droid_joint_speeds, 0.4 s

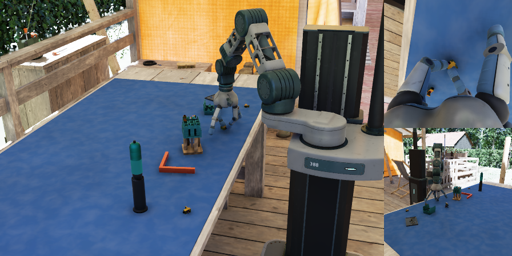R joints 102 36 38 106 0 36 -28, -260 -424 31, 0 0 -100, -33 -94 0, 5, tips 0 -12 157, 110 0 149, 0 12 157, -110 0 149. Torso joints 568. Base. Camera 1534 59 823, -86 -31 -40, -32 95 -3

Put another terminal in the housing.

[-0.01, 0.01, -0.44, -0.05, 0.00, 0.49, -0.01, 1.00, 0.000, 0.000, 0.000, -0.015, 0.000, 0.008, 0.000, 0.000, 0.000, 0.014, 0.000, 0.007, 0.000, 0.000, 0.000, 0.000]
